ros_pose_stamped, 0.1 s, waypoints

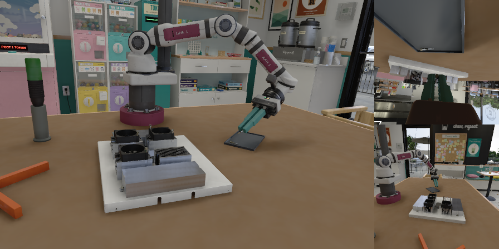R 361 211 63, 23 -83 -50, 96 29 -5, 6. Camera 949 -277 298, -85 43 -30, 43 90 5
pose: {position: {x: 0.3614, y: 0.2112, z: 0.0633}, orientation: {x: 0.506, y: 0.704, z: -0.314, w: 0.388}}
gripper: {position: 0.0060}

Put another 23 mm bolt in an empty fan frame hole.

pose: {position: {x: 0.3629, y: 0.1279, z: 0.0965}, orientation: {x: 0.566, y: 0.723, z: -0.309, w: 0.249}}
gripper: {position: 0.0000}
